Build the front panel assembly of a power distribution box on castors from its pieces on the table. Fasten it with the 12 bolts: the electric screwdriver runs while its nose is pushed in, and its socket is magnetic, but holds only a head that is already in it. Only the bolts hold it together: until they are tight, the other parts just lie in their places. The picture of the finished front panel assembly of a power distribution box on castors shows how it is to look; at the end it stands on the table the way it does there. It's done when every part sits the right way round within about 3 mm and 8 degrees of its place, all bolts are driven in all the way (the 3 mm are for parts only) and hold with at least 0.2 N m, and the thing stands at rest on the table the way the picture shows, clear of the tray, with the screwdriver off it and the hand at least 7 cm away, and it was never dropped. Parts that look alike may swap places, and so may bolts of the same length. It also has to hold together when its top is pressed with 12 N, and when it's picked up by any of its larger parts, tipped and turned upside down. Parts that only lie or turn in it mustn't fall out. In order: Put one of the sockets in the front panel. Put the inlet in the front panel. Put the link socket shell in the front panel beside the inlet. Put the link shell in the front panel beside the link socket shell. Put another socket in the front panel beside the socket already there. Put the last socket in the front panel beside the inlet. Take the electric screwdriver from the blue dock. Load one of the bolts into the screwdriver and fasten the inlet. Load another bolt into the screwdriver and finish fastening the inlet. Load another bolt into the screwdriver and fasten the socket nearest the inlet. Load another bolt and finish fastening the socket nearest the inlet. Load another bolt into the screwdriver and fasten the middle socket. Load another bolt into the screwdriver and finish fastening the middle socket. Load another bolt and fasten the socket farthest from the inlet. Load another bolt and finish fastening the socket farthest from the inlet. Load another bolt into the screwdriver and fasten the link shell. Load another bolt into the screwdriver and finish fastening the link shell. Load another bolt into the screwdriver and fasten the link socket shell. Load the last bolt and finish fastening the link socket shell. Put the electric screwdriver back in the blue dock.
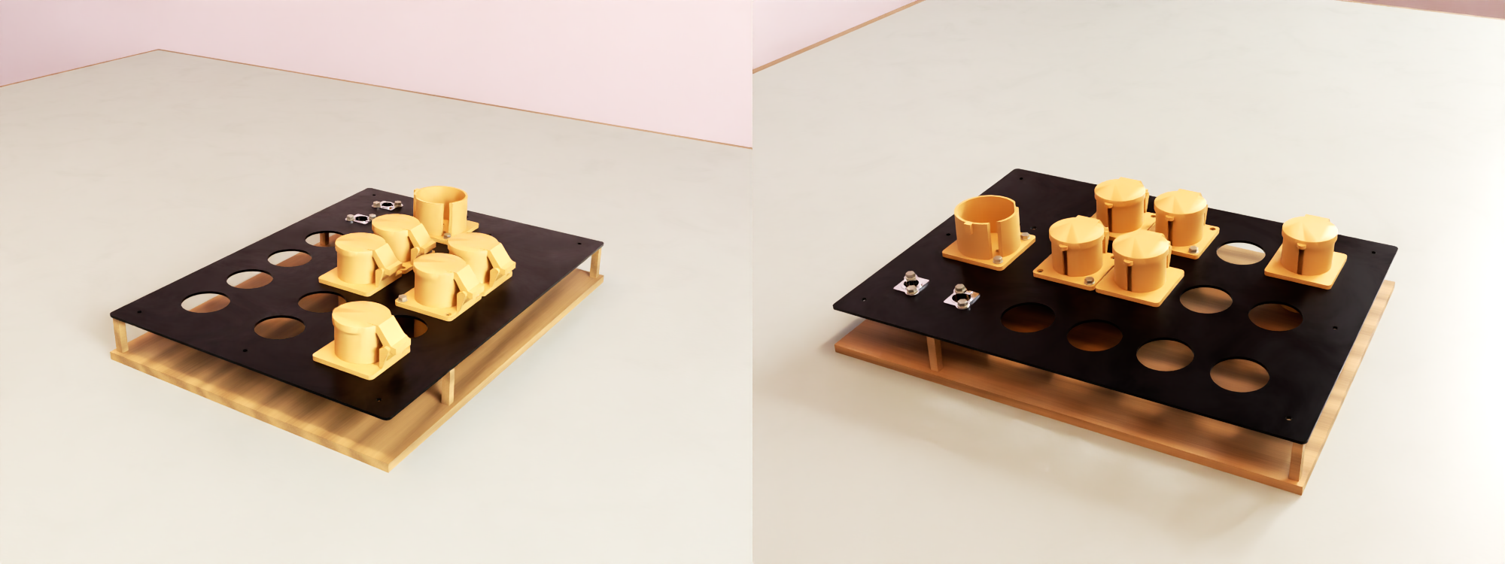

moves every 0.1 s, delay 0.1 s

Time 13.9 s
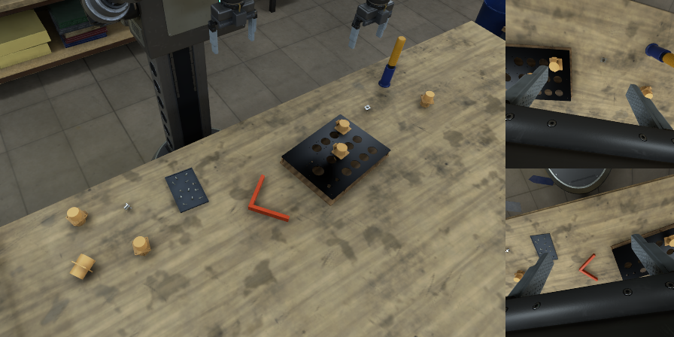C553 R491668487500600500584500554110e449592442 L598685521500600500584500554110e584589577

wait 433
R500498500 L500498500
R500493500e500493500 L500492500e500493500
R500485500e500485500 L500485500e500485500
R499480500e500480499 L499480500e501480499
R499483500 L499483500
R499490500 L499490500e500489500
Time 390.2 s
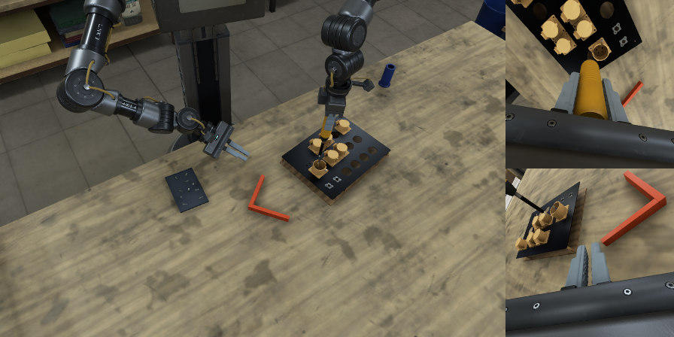C553 R502739440584547475452545425007e390672441 L562706445500600500488500401030e588612496

R478505497519505508500 L499512499
R479504497518506509500 L500508499
R479505497517507511500e499476493 L500504500
R481505497516508511500 L500502500
R481505497516509511500
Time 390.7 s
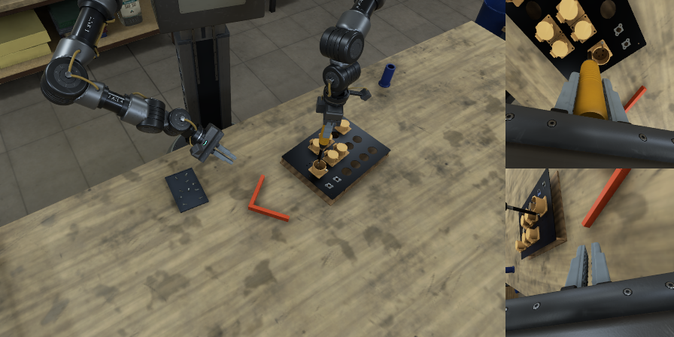C553 R491741439575564486440559446007e386662439 L561712445500600500488500401030e587616494

R480505497515510511500
R480504496514511512500
R480504497513512512500
R481504497512513512500
R481504496511514512500e510484496
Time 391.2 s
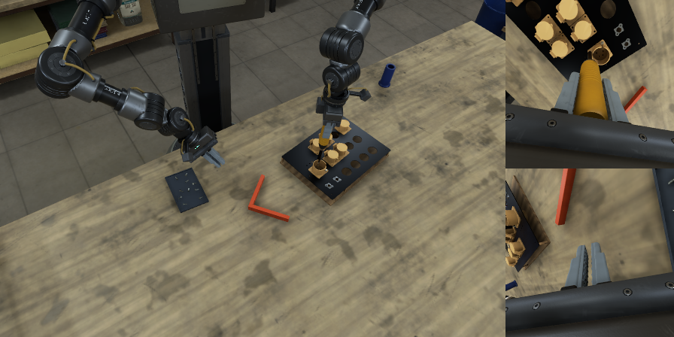C553 R481744437560579492422557474007e387654436 L561713445500600500488500401030e587616494

R481504496510514512500
R481504496509515512500
R481505497508516512500
R482503496507516512500
R483503496507516512500
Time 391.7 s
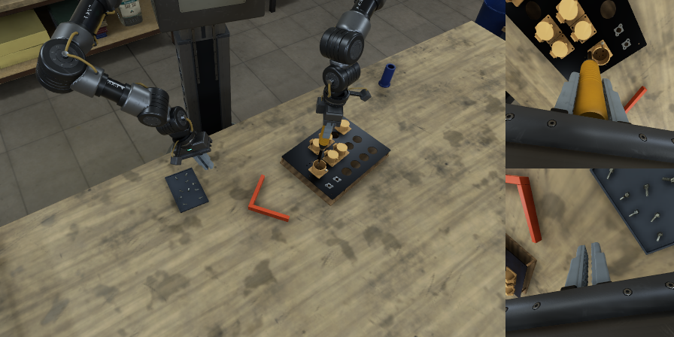C553 R472746435542591494409542504007e391648435 L561713445500600500488500401030e587616494

R482503497506517512500
R483503497505517512500
R483502497504517512500
R483503497505517512500e519493498
R482504497505517513500
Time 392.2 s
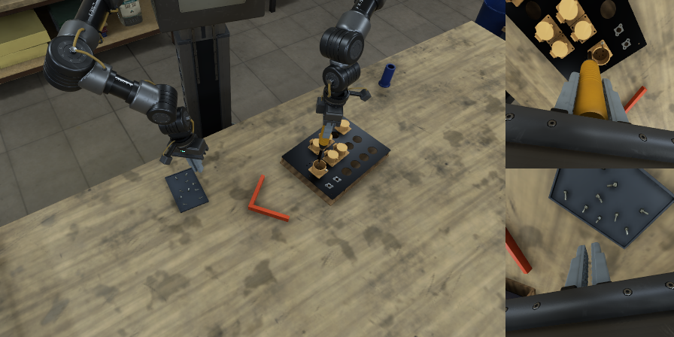C553 R463748433522598495409522534007e397645433 L561713445500600500488500401030e587616494

R482507497505516513500
R484509498504516512500
R487512499503512509500
R493514500
R497512501501502501500
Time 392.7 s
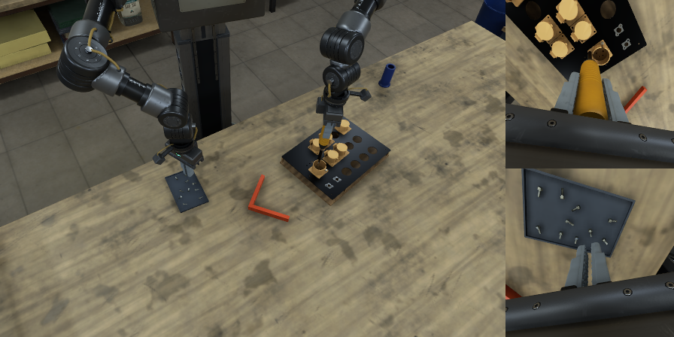C553 R455751432501600499419501559007e405645433 L561713445500600500488500401030e587616494

hold
R500501500
hold
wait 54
R500502500 L500500500
R500506500 L500502500
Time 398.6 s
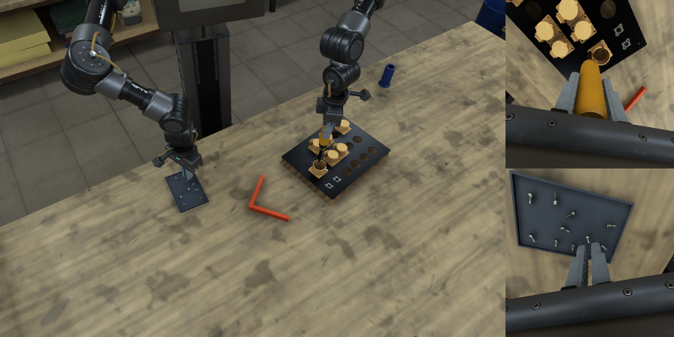C553 R454755432500600500420500560007e406647433 L561713445500600500488500401030e587616494

R500509500 L500503500
R500510500 L500502500
R500508500
R499506500
R499505500 L500499501
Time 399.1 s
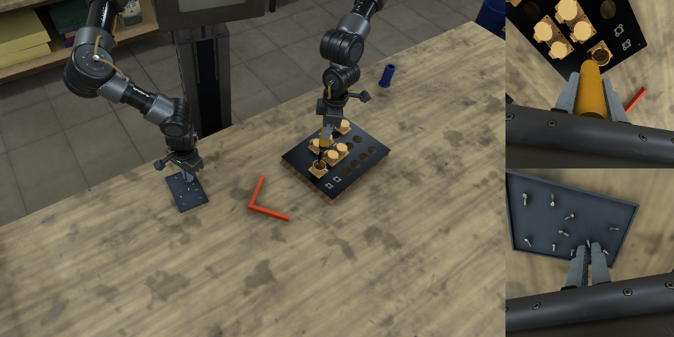C553 R455758432500600500420500560007e407650434 L561714445500600500488500401030e587617494

R499504500
R500503500
hold
hold
hold
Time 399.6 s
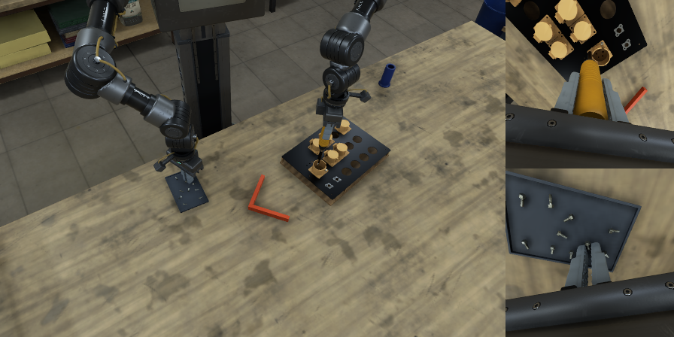C553 R454760432500600500420500560007e407651434 L561714445500600499488499401030e587617494

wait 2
R500502500500501500493 L500500500501500499500
L500501500
L500503500
L500503500
L500503500
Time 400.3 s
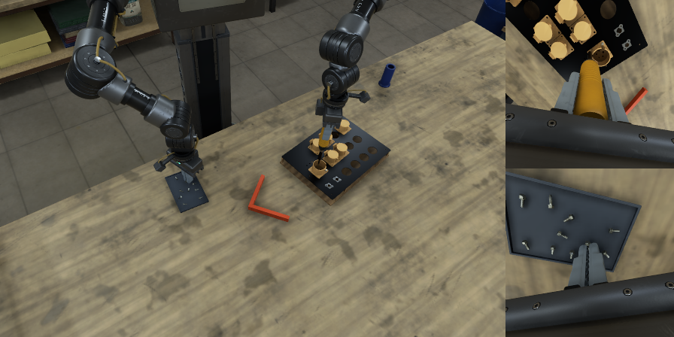C553 R454760432500600500421500561001e407651434 L561715445500600500488500401030e587617494

hold
hold
hold
hold
hold
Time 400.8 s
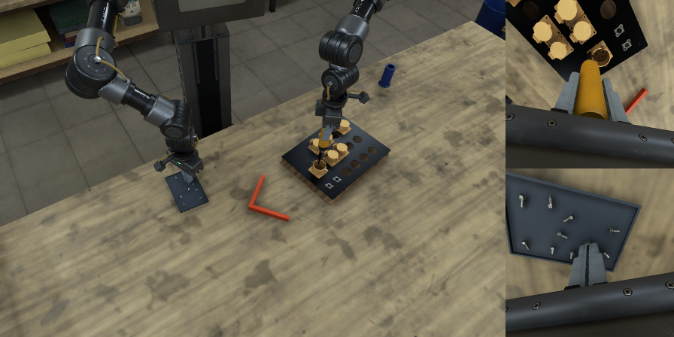C553 R454760432500600500421500561001e407651434 L561715445500600500488500401030e587617493

hold
hold
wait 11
R500501501 L500503501
R500496501 L500504501
R500489501500499500500 L500505501
